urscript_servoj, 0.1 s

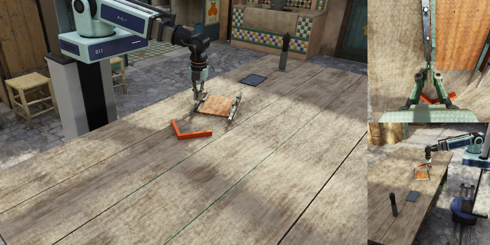R joints -18 77 28 28 0 -77 84, 526 151 65, 0 0 -100, 91 41 0, 6. Torso joints 680. Base. Camera 1292 -750 610, -60 63 -50, 73 68 0
servoj([-0.3093, 1.3391, 0.028, 0.028, -0.0057, -1.3434, 1.4576])
rq_move(240)
set_torso([0.680])
set_base([0.000, 0.000, 0.0000])

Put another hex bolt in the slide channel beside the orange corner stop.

servoj([-0.3093, 1.3362, 0.028, 0.028, -0.0056, -1.3405, 1.4574])
rq_move(238)
